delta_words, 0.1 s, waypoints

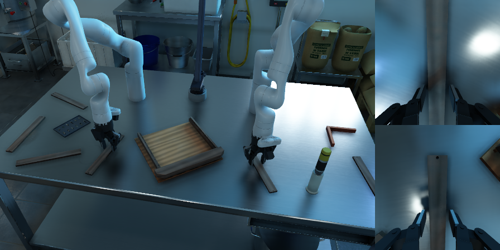R -351 887 1001, 0 100 0, 94 0 -35, 44. L 288 888 909, 0 100 0, -97 0 -23, 45. Camera 914, 0 61 79, 100 0 0

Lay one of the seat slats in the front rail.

R right 0 tipaway 0 close 18 L away 1 tipaway 0 close 18
